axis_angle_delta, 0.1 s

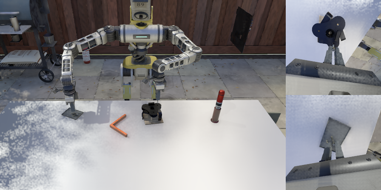R 491 -434 805, 0 -1 -100, -98 -18 0, 13. L 503 91 896, 1 1 -100, -99 -13 -1, 9. Base. Camera 1594 -27 1685, -82 2 -58, 2 100 1

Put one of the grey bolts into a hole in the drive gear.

left position: 0.1 -0.1 -1.0; gripper: 0.0
base: 0.0 0.0 0.0
